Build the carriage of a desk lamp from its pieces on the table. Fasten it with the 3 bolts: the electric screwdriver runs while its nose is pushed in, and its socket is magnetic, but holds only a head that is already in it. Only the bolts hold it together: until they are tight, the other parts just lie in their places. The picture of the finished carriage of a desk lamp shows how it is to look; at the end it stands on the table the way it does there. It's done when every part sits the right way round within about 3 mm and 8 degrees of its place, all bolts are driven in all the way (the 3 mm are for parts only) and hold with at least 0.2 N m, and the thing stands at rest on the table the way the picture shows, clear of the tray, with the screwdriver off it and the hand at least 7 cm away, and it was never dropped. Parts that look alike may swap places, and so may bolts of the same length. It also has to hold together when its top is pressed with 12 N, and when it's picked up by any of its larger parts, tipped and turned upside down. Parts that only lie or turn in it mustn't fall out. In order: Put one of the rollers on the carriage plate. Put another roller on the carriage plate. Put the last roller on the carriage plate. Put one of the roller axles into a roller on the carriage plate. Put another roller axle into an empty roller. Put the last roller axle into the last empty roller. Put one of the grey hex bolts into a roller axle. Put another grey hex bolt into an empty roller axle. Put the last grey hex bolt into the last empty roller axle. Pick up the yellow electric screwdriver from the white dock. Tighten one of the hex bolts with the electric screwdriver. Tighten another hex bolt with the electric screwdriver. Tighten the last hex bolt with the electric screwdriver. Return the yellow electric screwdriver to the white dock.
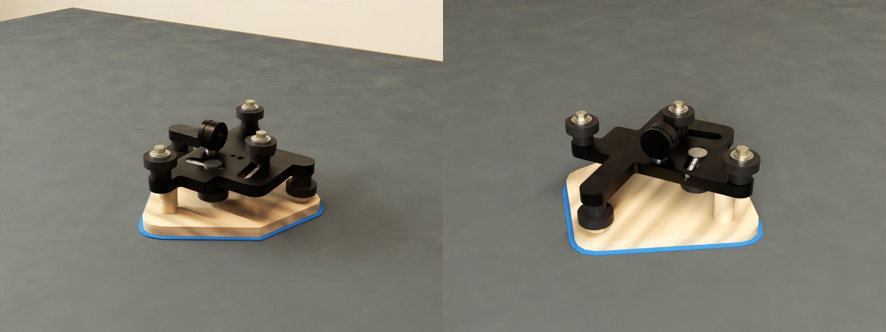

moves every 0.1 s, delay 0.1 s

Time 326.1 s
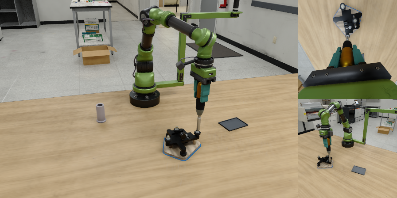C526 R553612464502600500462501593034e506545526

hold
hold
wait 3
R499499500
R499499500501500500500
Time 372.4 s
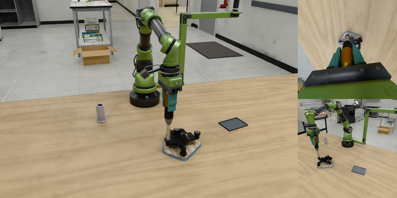C526 R522615452501600501462499593034e501545526

hold
R500504500
hold
hold
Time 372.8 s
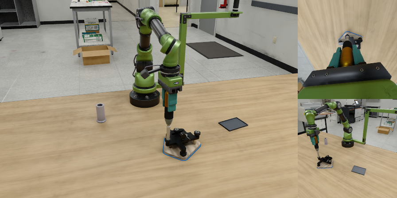C526 R522615452501600501462499593034e501545526

hold
hold
hold
R499503500
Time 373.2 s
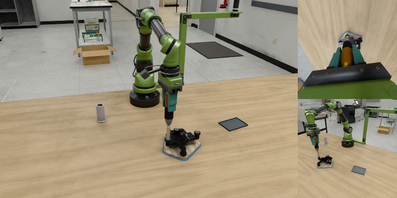C526 R522616452501600501461499592034e501545526

R499504500
hold
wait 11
R500502500
R500498500
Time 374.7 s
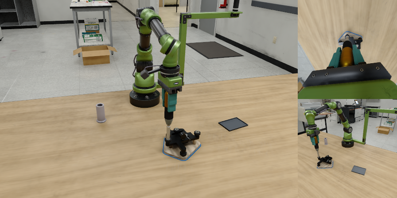C526 R522616452502600501462500593034e501545526

R499491500
R499483500
R493476506500502500500
R481480516500504500500
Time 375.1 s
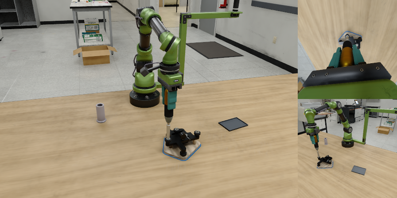C526 R522612452502600501462500593034e501545526

R470486523500505501500
R465492528500506501500
R462496531500507500500
R460497531500508500500
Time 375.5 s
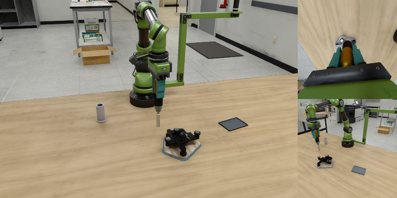C526 R510606461501600501469500595034e498539538

R460498530500507500500
R462499531500507501500
R462500531501507501500
R461499530501507500500
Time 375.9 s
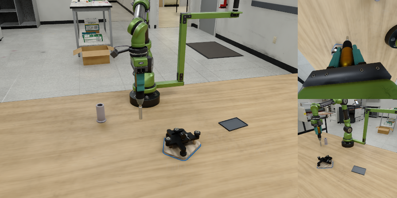C526 R493605475501600500481500598034e496535553

R460498530500507500500
R460498530500507501500
R461498530500507501500
R462498530500507500500
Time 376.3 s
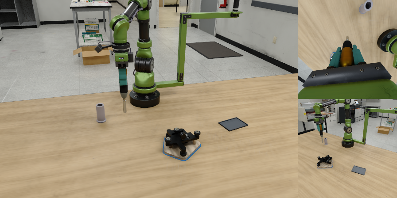C526 R475605489501600500491500600034e497534563

R462498531501507500500
R461499532501508501500
R462499530500507501500
R465499527500506500500
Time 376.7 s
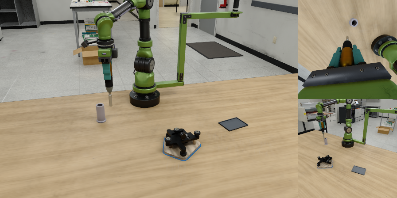C526 R458605503501600500503500600034e498534568

R473503521500505500500
R483511514500504501500
R491517508
R497519503
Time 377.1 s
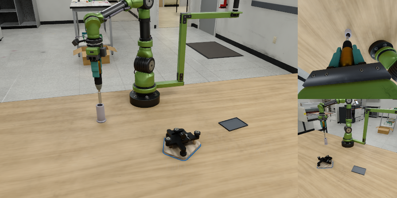C526 R446607512501600499511500599034e498534569

R500522500
R501527500
R500528500
R500525500
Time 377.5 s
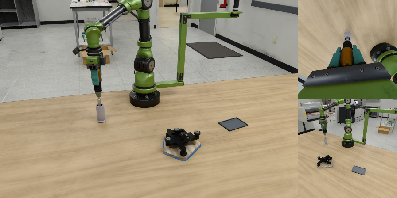C526 R445618513500600500511500599034e496534566

R500519500
R500513500
R500506500
R500501500
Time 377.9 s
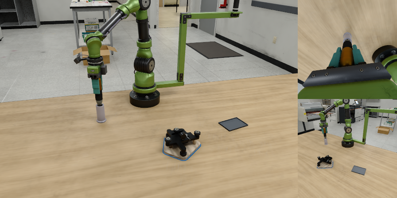C526 R445628513500600500511500599034e494534563

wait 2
R500499500
hold
R500500500
R500502500
R500503500
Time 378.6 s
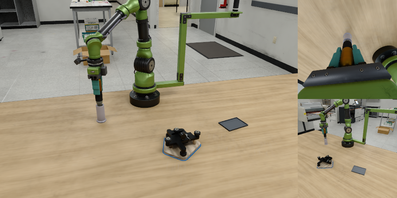C526 R445628513500600500511500599034e494534562

R501504500
R500504500
R500503500
R500499500
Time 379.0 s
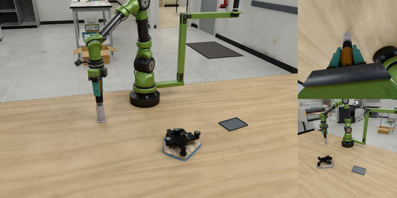C526 R446630513500600500511500599034e493534562

hold
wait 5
R500499500500500500522
R499500500
hold
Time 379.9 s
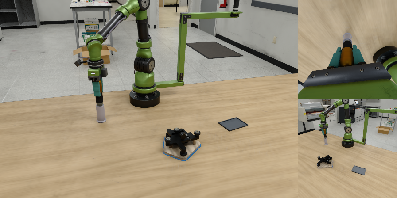C526 R446630513500600500511500599034e493534562

hold
hold
hold
hold
R500498500
